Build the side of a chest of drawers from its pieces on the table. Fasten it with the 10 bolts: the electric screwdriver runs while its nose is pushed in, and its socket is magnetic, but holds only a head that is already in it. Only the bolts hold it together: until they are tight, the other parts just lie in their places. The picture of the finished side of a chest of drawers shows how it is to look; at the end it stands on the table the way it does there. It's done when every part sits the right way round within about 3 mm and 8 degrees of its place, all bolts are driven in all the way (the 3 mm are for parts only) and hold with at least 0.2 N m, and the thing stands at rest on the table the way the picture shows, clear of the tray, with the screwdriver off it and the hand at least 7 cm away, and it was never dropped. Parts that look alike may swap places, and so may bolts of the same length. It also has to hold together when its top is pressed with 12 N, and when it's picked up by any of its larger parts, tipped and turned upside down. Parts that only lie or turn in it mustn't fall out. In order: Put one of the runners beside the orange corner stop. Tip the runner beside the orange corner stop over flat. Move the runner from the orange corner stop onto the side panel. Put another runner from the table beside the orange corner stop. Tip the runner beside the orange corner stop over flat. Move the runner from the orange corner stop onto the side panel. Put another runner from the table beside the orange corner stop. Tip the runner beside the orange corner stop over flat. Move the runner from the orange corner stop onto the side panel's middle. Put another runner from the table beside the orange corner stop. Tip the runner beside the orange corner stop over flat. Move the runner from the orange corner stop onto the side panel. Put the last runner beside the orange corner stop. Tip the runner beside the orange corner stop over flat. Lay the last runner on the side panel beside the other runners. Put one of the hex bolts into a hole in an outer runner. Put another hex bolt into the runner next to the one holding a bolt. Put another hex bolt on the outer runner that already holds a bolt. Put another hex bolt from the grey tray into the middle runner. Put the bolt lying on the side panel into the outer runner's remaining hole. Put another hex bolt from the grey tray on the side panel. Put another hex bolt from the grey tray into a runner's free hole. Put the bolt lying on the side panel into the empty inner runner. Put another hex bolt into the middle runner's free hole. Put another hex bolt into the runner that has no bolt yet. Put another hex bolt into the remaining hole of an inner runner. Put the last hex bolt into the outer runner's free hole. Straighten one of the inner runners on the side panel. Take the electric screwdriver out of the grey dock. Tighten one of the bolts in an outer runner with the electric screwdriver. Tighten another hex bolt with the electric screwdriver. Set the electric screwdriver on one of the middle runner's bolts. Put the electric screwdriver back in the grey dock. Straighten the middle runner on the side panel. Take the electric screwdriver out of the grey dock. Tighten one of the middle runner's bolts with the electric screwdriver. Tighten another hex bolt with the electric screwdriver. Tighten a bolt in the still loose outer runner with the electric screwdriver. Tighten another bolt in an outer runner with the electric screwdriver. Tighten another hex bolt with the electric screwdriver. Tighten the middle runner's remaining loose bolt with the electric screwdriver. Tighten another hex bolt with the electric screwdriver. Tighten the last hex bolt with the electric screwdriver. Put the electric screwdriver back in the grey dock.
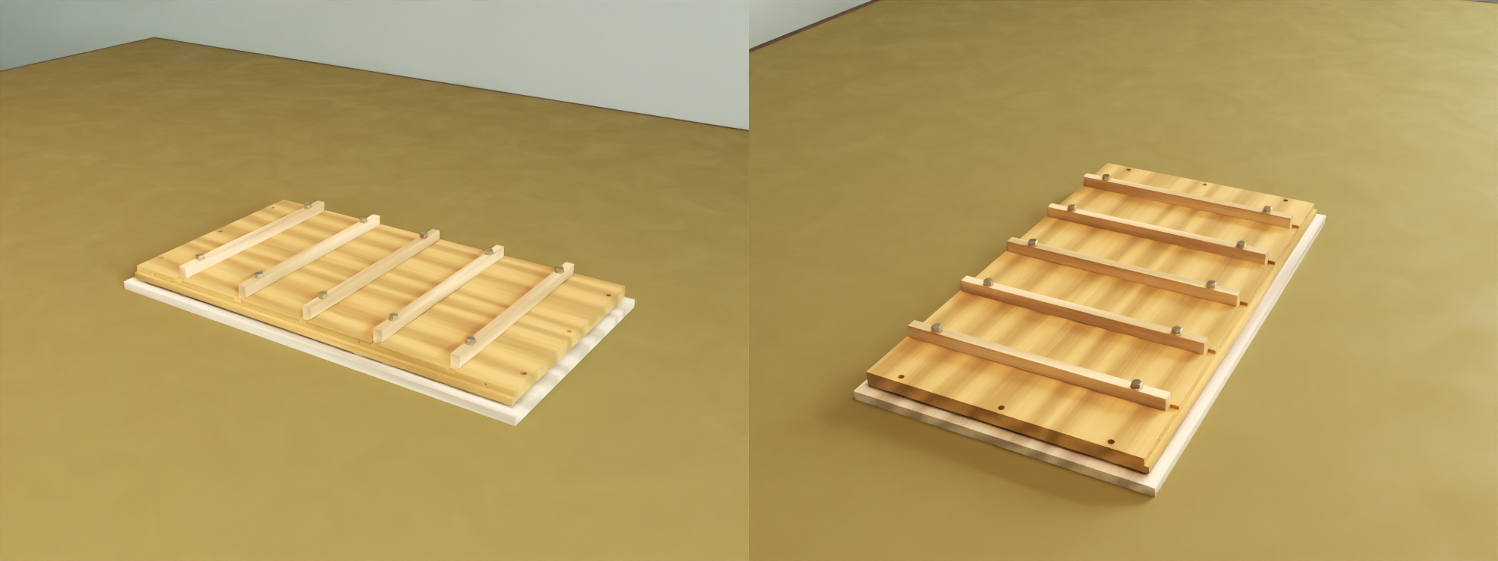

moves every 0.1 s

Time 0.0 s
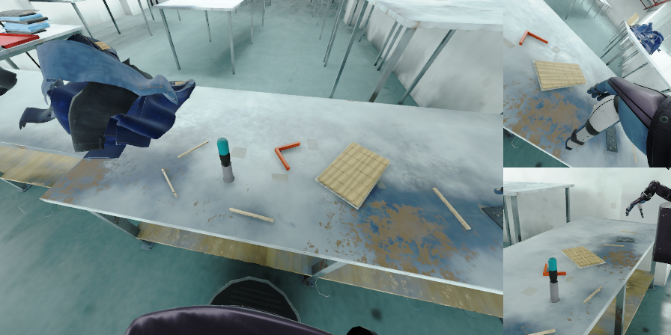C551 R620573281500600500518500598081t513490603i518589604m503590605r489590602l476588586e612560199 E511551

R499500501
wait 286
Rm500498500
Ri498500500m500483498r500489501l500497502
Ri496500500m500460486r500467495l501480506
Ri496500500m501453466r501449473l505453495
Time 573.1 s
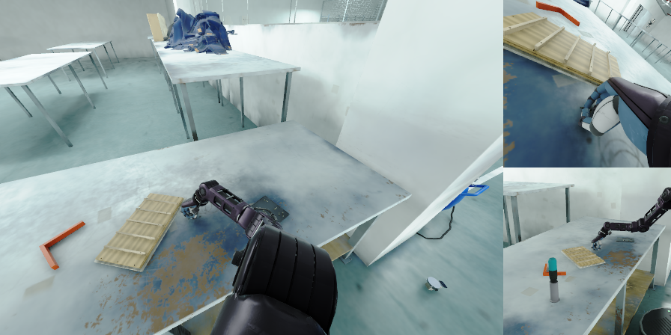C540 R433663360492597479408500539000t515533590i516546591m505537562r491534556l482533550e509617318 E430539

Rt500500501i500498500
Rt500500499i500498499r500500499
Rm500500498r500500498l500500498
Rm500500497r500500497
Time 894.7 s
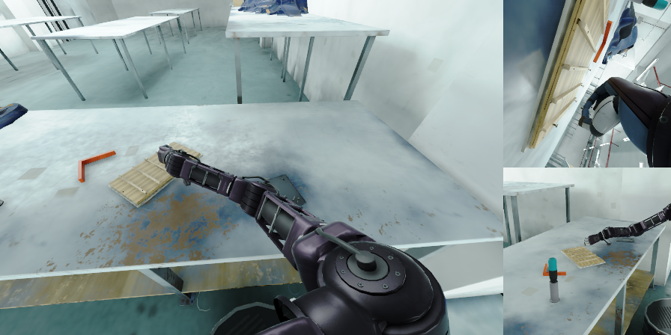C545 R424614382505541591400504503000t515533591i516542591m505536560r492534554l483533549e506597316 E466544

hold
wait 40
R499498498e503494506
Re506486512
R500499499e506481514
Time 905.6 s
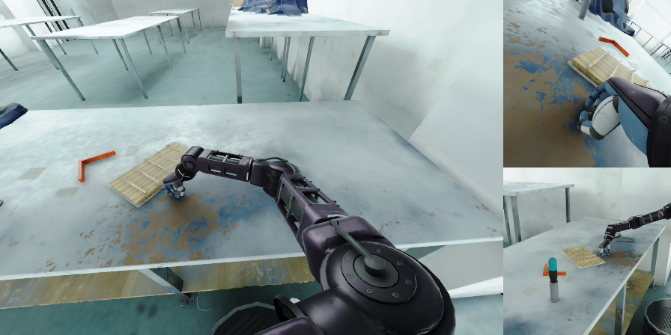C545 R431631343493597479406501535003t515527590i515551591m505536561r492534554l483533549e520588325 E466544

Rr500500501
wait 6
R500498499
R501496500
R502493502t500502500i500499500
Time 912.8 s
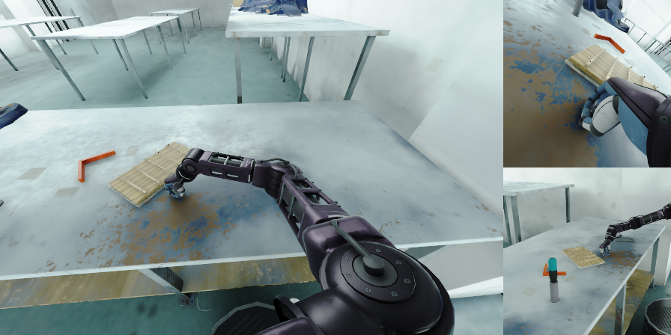C545 R431631343491598480409501541000t515534590i516544592m505536558r492535551l482533546e521589325 E466544

R500500499
R500497499i500498499
R500493499l500500501
R500488499
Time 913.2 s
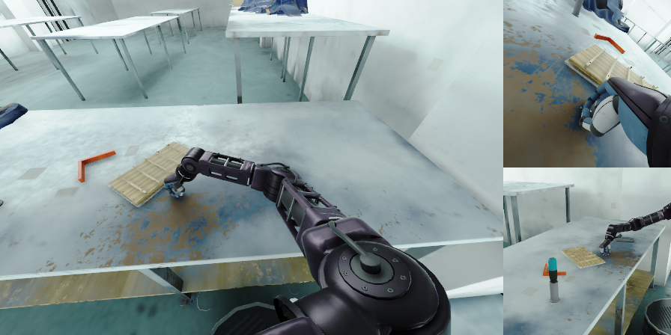C545 R432630343492598480409501541000t514533590i516544592m505536558r492535551l482533546e521591323 E466544

R500483499t500501500
R500479499r500500501
R500476499
R500475498i500499499m500500501
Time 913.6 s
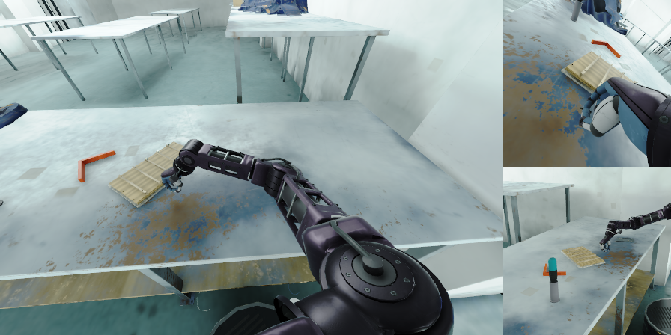C545 R432624343491598480409500541000t514533590i516544592m505536558r492535552l482533547e521588325 E466544

R500476498
R499480499
R499486499
R499493499
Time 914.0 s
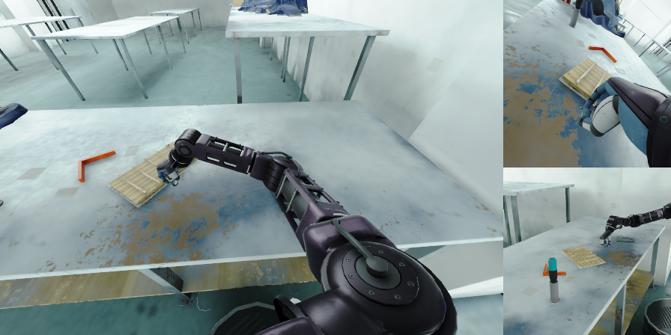C545 R431614343492598480409501541000t514533590i516544592m505536559r492535552l482533547e521585326 E466544

hold
hold
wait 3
R500499498t501502499
hold
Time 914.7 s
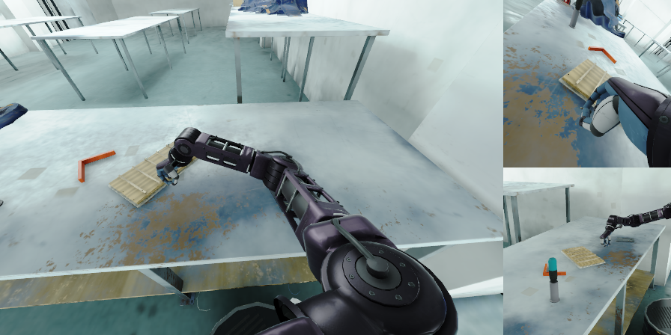C545 R431614343492598480409501541000t514533590i516544592m505536559r492535552l482533547e521585326 E466544

hold
hold
hold
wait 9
R500500501501500500500t500501499
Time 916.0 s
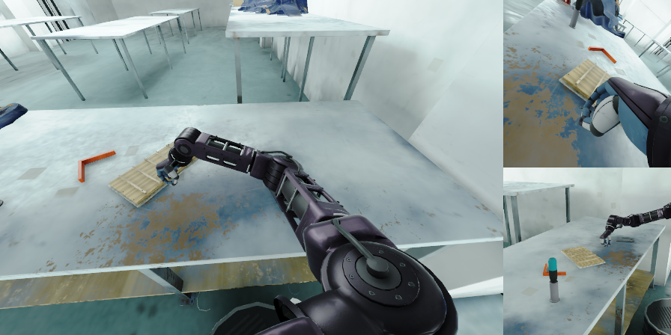C545 R431614343492598480409501541000t515534590i516544592m505536559r492535552l482533547e521585326 E466544

R499500504504500498500l500500501
R498499507508499497500t500501500
R497498509511498496500i500499500m500500501r500500501
R497498512514498495500
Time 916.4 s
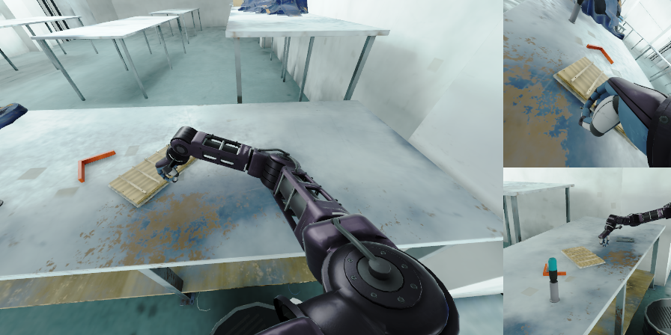C545 R431614346495599489408500540000t515534590i516544592m505536559r492535552l482533548e519583327 E466544

R496499513516497494500
R495499514517497494500
R495499515517497494500l500500501
R495499515518497494500r500499501
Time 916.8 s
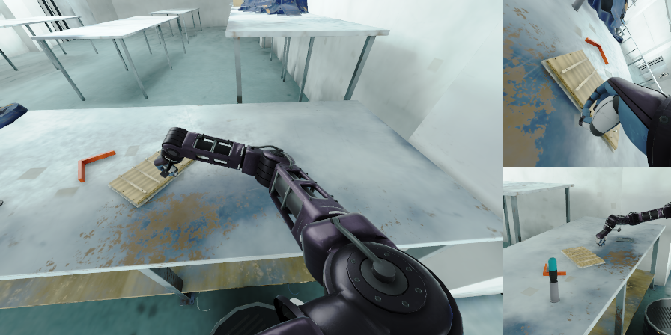C545 R429613354505599516406499535000t515534591i516544592m505536560r492535553l482533548e515580327 E466544

R495498515518497494500m500500501
R496498514517497494500
R497498514517497494500
R497499515518497494500
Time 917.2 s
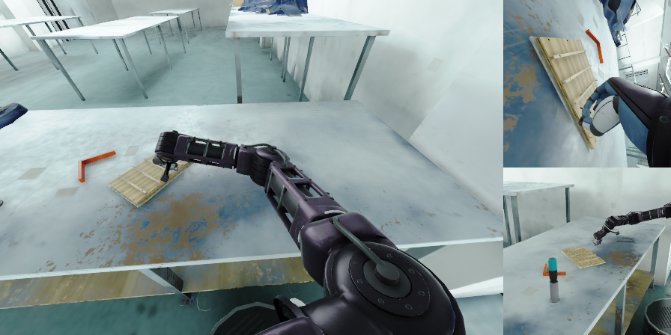C545 R428613362512591540405499531000t515534591i516544592m505536560r492534554l482533549e512578327 E466544

R497499515518497494500e493494500
R496499516517497493500t500500499
R496499516517497494500
R495500515518497494500
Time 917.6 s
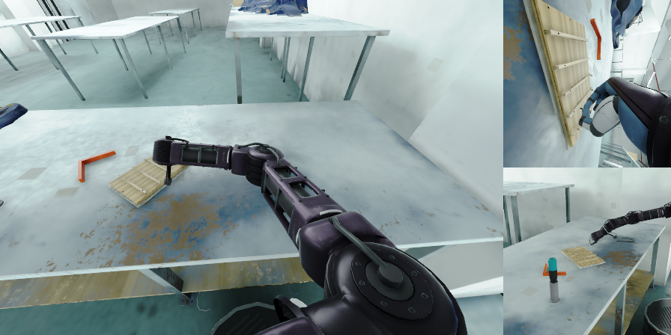C545 R427613370518577562404501526000t515533590i516544592m505536560r492534554l482533549e508576326 E466544

R496500516518497494500t500501500
R496500517517497494500
R497500517517497494500
R498501515516498494500
